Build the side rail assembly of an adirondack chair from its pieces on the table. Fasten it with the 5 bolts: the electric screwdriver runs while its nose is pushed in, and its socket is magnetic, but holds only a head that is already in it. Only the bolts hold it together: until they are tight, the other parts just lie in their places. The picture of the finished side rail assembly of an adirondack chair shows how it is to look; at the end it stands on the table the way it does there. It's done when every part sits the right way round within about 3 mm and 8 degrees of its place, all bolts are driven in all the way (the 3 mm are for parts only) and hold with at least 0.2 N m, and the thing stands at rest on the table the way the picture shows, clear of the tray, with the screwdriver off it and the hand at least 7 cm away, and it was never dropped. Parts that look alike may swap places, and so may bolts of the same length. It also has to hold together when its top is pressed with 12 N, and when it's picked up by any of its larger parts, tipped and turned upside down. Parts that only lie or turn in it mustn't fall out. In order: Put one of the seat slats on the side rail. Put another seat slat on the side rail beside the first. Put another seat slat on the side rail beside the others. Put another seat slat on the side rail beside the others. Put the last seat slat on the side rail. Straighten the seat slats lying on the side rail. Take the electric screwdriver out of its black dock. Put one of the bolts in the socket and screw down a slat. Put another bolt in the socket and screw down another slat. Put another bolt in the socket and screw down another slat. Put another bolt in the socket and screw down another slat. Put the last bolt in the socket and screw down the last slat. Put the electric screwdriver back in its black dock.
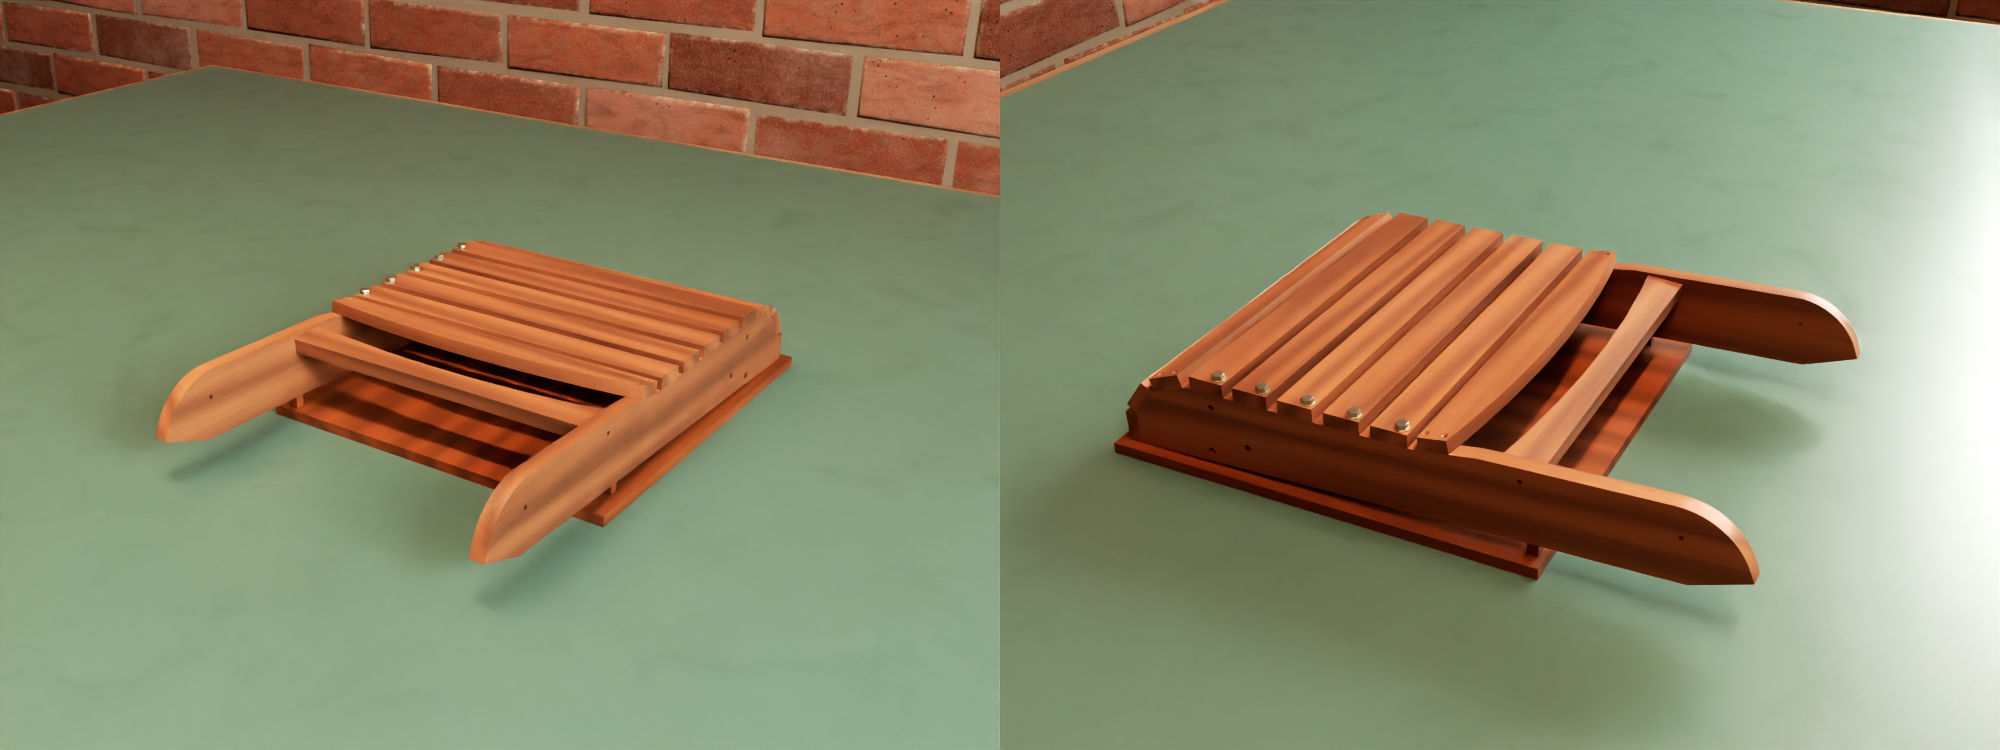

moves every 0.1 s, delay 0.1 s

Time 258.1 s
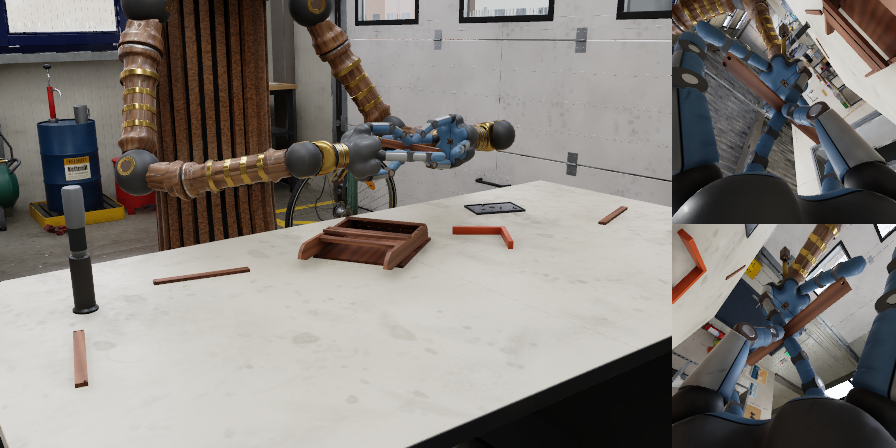C515 R541565669585501553501400500007t500487679i646500657m500513679r356500659e382576664 L549565675415500447500600500000t500509678i627500672m500491679r368500669e543574793

hold
Rt500505500r498500498
hold
Rt500505500
Rt500501499m500498499
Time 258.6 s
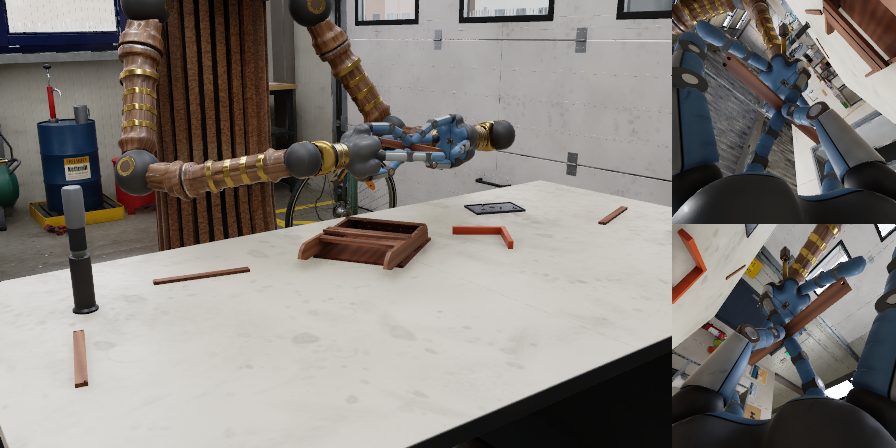C515 R541565669585501552501400500004t500490679i646500657m500514679r356500660e382576664 L549565675415500447500600500000t500509678i627500672m500490679r368500669e543574793

Rt500502498i496500503m500493497r500500499
Ri493500506r503500502
Ri492500506m500494497r504500504
Ri492500506r503500502
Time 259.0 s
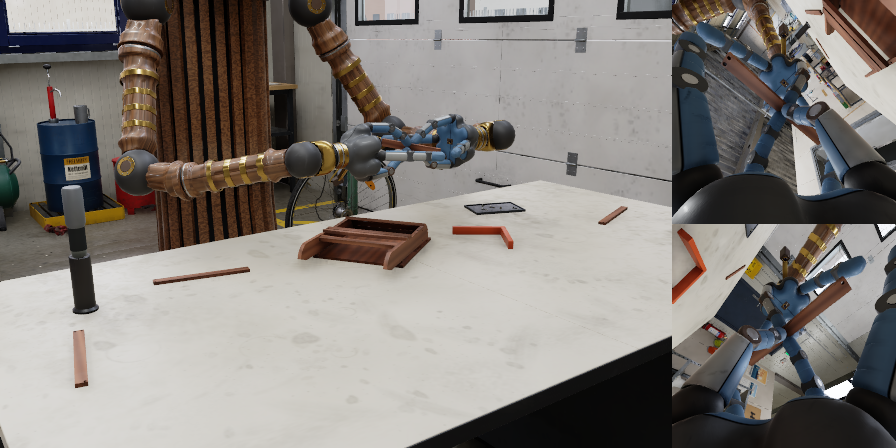C515 R541565669585501552501400500000t500491678i643500660m500510678r361500663e382576664 L549565675415500447500600500000t500509678i627500672m500491679r368500669e543574793

Ri492500506r501500501
Ri493500505r503500502
Ri493500505r504500503
Ri493500504r503500502
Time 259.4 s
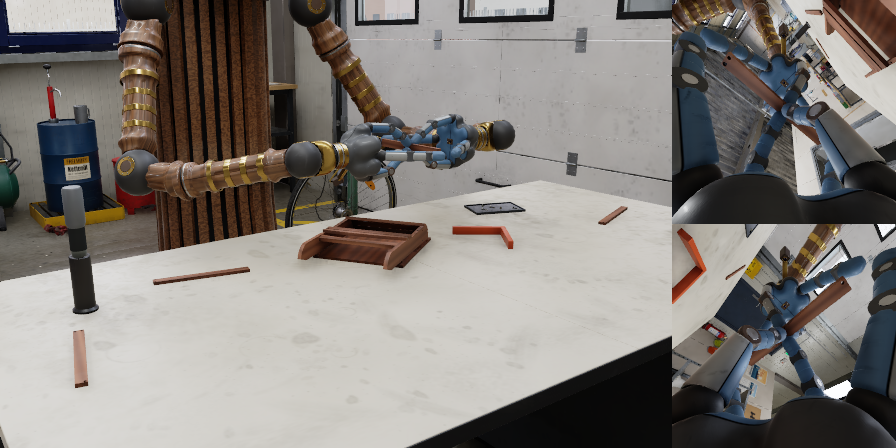C515 R541565669585501552501400500000t500491678i633500667m500510678r364500666e382576664 L549565675415500447500600500000t500509678i627500672m500491679r368500669e543574793

Rr503500502
hold
Rr502500501
Rr502500501
Rr502500501
Rr503500502
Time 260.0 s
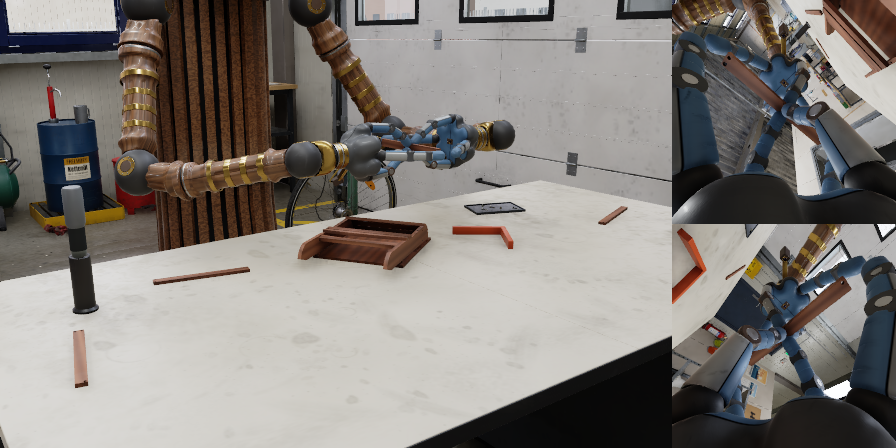C515 R541565669585501552501400500000t500491678i626500671m500510678r370500670e382576664 L549565675415500447500600500000t500509678i627500672m500491679r368500669e543574793

Rr503500502
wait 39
Lm500505497r496500497
Lt500499499i506500496m500502498r495500496
Lt500502500i514500490m500498499
Lt500504500i515500489m500496500r488500490
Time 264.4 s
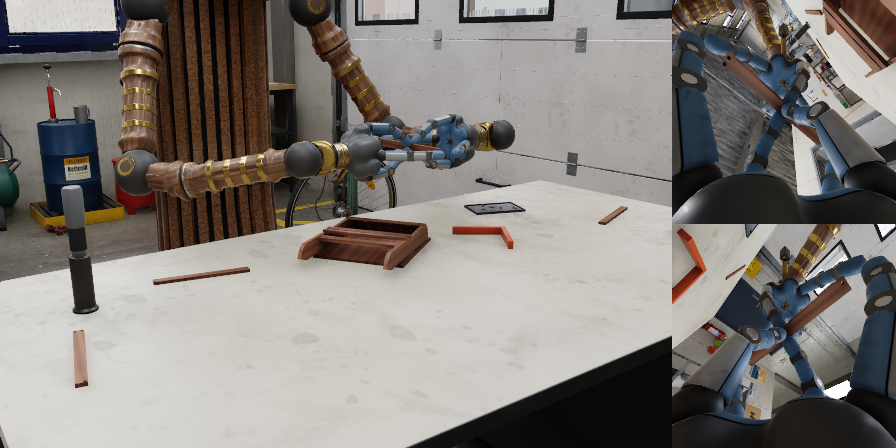C515 R541565669585501552501400500000t500491678i626500671m500510678r373500672e382576664 L549565675415500447500600500000t500509678i630500670m500491678r367500668e543574793

Lt500505501i514500489m500496501r488500490
hold
Lt500504502r491500492
Lt500504502r495500496
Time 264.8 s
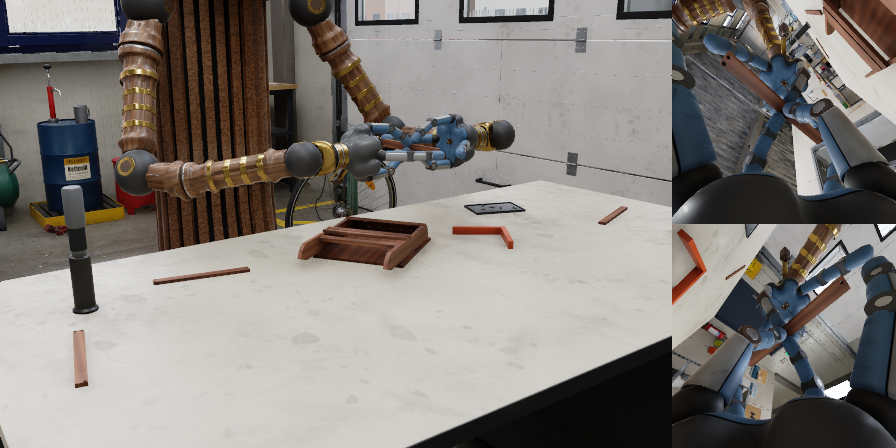C515 R541565670585501552501400500000t500491678i626500671m500510678r373500672e382576664 L549565674415500447500600500005t500512678i645500658m500487679r359500662e543574793

R499500500 Lt500504502r495500496
R495503497 L501499502
R491506495498500501500 L504498504500500499500t500503502
R489507492493500505500e491490484 L509495505504500494500t500499500
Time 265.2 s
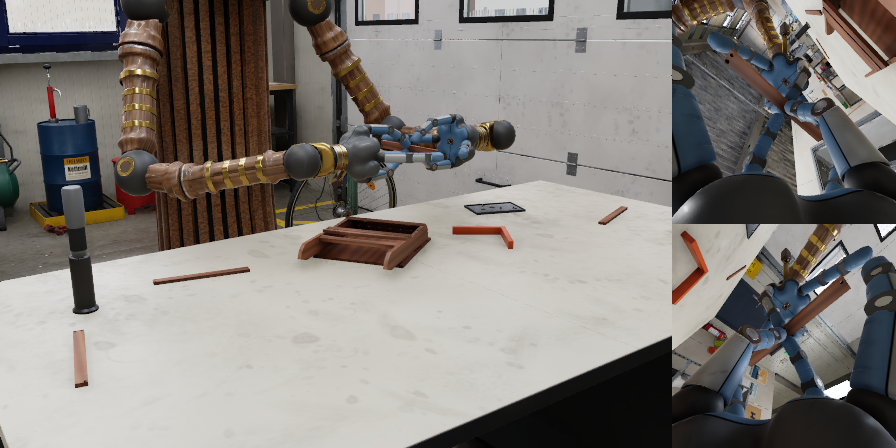C515 R540567669585501552501400500000t500491678i626500671m500510678r373500672e381576665 L549565675415500447500600500009t500515680i646500658m500487679r355500659e543574793

R488508490488500508500 L512492505508500488500t500498499
R488509491486499509500 L512490504511500483500e533475510
R490509492486499509500 L511490502513500480500t500499499
R492508493487498510500 L510489501514500479500
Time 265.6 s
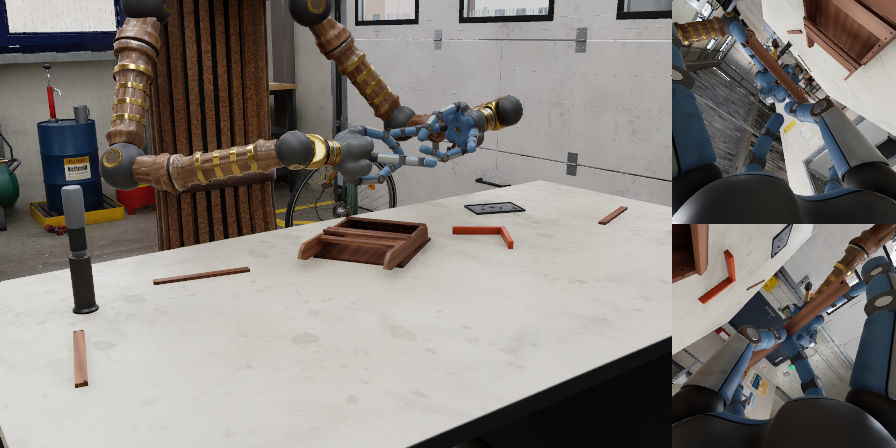C515 R535572665584520551513402517000t500491678i626500671m500510678r373500672e376571656 L555563677418524449520597513007t500514679i646500657m500487679r356500659e552567797

R492509494487498510500e500472467 L508489500514500479500e536464504
R493508494486498510500 L507489501514500478500
R492507494486498510500 L507489502514500478500
R493506495487497510500 L506490501514500479500
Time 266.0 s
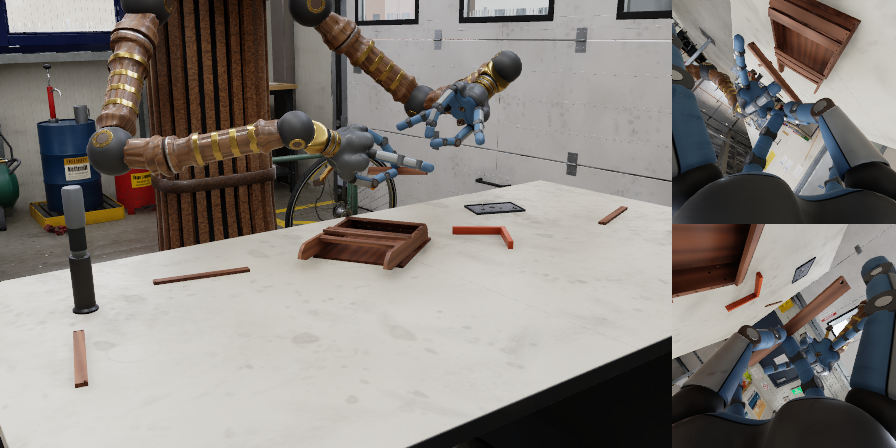C515 R532576662578540547525410534000t500491678i626500671m500510678r373500672e374560643 L559560677429555456547583529007t500514679i646500657m500487679r356500659e568552799

R494506496487497510500 L505490499514500479500e532458490
R494507496487497510500 L505490499514500478500
R494507496488496510500 L505490499514500478500
R495506496488496510500e518470478 L505490499514500479500
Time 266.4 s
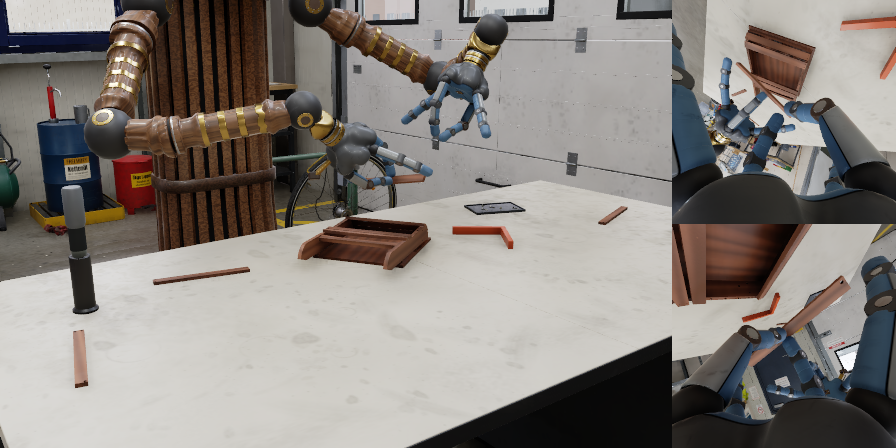C515 R529581660567563540538425554000t500491678i626500671m500510678r373500672e377548632 L564557677457586473573551546007t500514679i646500657m500487679r356500659e581534795

R495506496487496511500 L505489499514500479500
R494507496487496511500 L506488499514500479500
R493508496488496511500 L506488499513500480500e516454470
R493508496489496511500 L505490500509500485500e513454478
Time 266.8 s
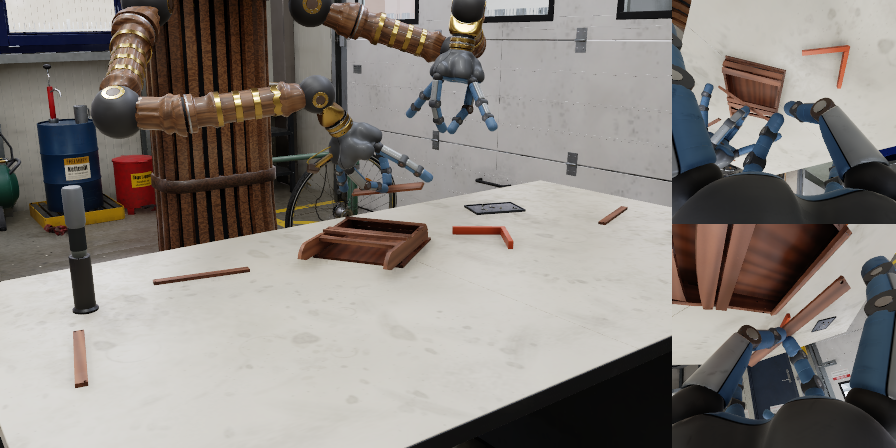C515 R527585657553579531545443569000t500491678i626500671m500510678r373500672e385536623 L568553677487599492584515553007t500514679i646500657m500487679r356500659e590515784

R495507495489495511500 L504493500506501491500e509461486
R495507496489495511500 L502496501503501496500
R495508496489495511500
R495510496489495512500
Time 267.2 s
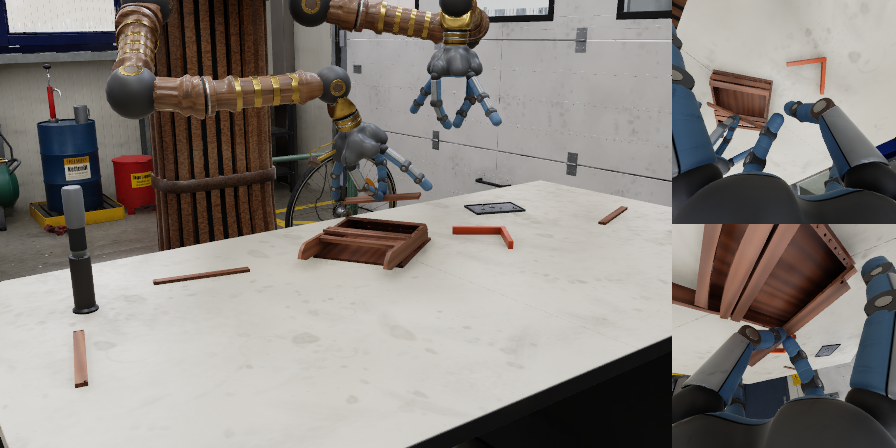C515 R524589655536591520548463580000t500491678i626500671m500510678r373500672e395525619 L571551677499600500585501553007t500514679i646500657m500487679r356500659e594499777

R496510495489494512500
R496511496489494512500
R495513496490495512500
R495514497490495512500e534484506
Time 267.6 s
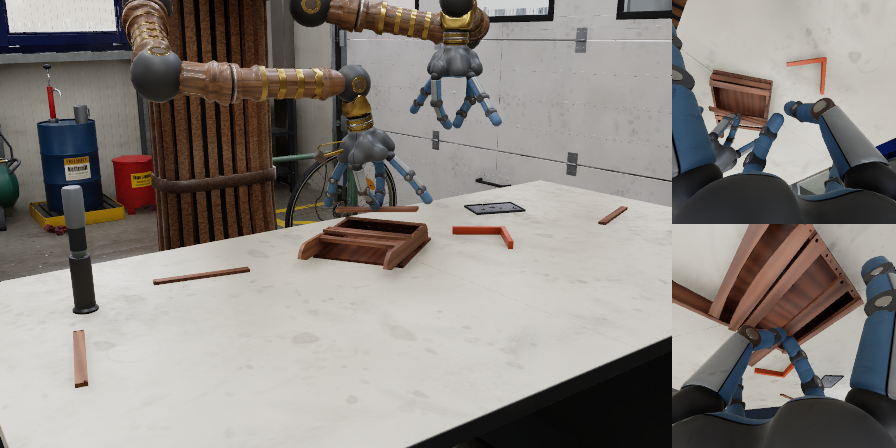C515 R522595652517598507545486588000t500491678i626500671m500510678r373500672e408517618 L571551677499600500585501553007t500514679i646500657m500487679r356500659e594499777

R496515497491495511500
R497513499495497507500
R497510501
L498498500500500499500
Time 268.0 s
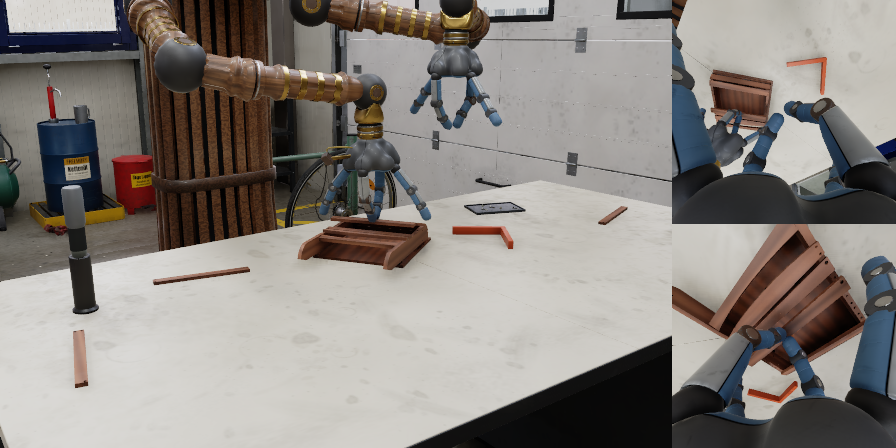C515 R521601651503600499541500591000t500491678i626500671m500510678r373500672e420512620 L571551677499600500585501553007t500514679i646500657m500487679r356500659e594499777

R498501500
hold
hold
hold
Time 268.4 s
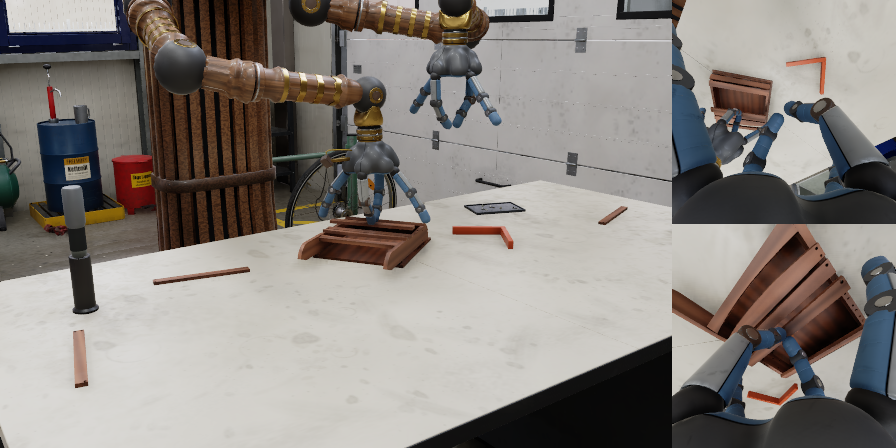C515 R520602651504600499541500591000t500491678i626500671m500510678r373500672e420513620 L570551677500600500585500553007t500514679i646500657m500487679r356500659e594499777

hold
hold
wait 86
R500502501500500501500
R500505501500500502500
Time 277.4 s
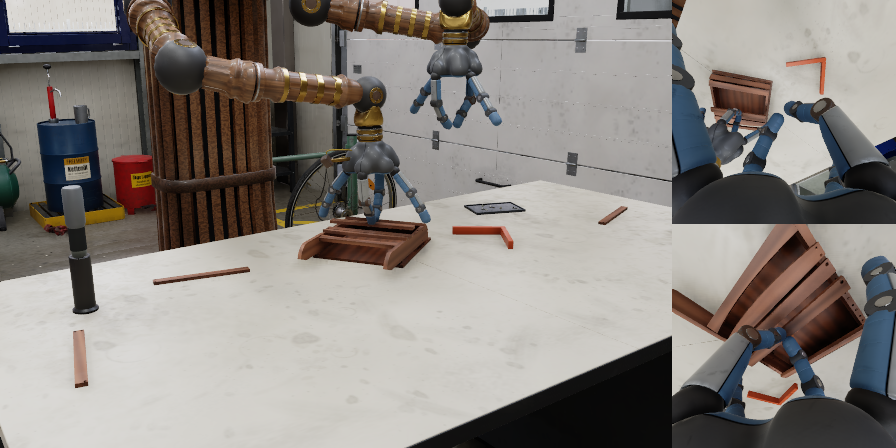C515 R520602651504600499541500591000t500491678i626500671m500510678r373500672e420513620 L571551677500600500585500553007t500514679i646500657m500487679r356500659e594499777

R500506501
R499505501
R498503501
R498502500
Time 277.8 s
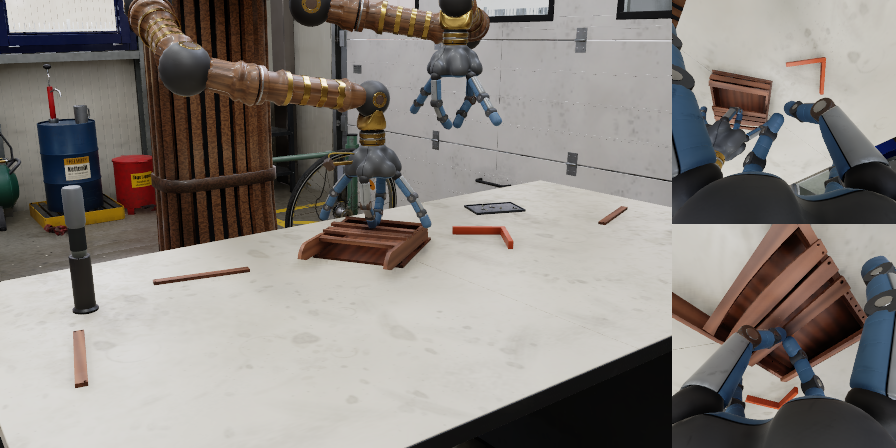C515 R521605651502600499541500591000t500491678i626500671m500510678r373500672e421514621 L571551677500600500585500553007t500514679i646500657m500487679r356500659e594499777

R498502500
Ri501500500r499500499
R499500501t500500499i508500496m500499499r493500495
Rt500497500i516500490m500502500r486500490
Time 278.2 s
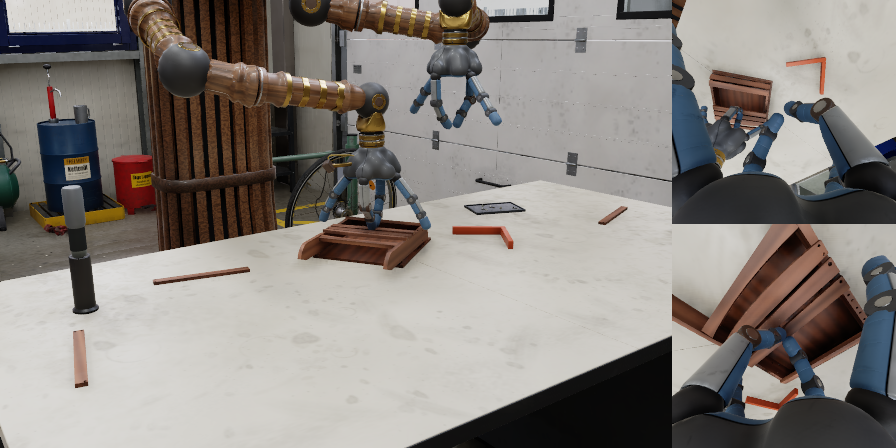C515 R521606651502600499541500591000t500491678i627500671m500510678r373500672e421515621 L570551677500600500585500553007t500514679i646500657m500487679r356500659e594499777

Rt500496501i516500488m500503501r484500488
R499498500i511500491m500504502r487500490
R499493500t500496502i506500495
R499491500m500501501
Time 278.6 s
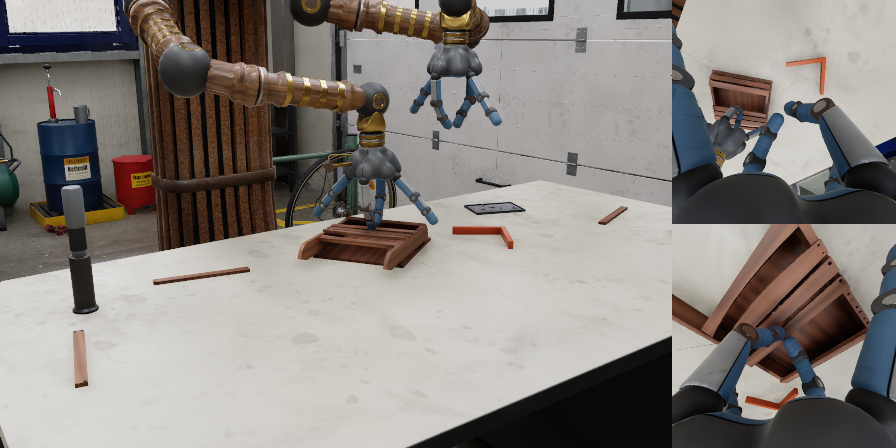C515 R521605651502600499541500591006t500488678i644500659m500513679r355500658e421515621 L571551677500600500585500553007t500514679i646500657m500487679r356500659e594499777

Rt500499500
R499498500
Rt500501500
hold
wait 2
